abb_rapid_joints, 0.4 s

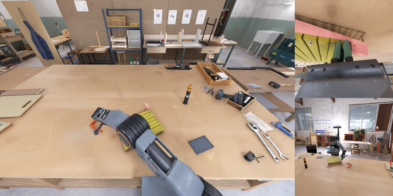R joints -50 59 62 -23 58 92, 497 420 843, 29 -19 -94, 50 87 -2, 6. Torso joints 470. Base. Camera 25 167 1507, 76 1 -65, 1 -100 0
MoveAbsJ [-49.9,59.3,61.9,-23.5,58.3,92.1], vmax, fine, tool0;
g_MoveTo 6.1;
Set_torso [469.5];
Set_base [0.0,0.0,0.0];

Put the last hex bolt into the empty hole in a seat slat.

MoveAbsJ [-49.9,59.4,61.8,-23.5,58.2,92.2], vmax, fine, tool0;
g_MoveTo 0.0;
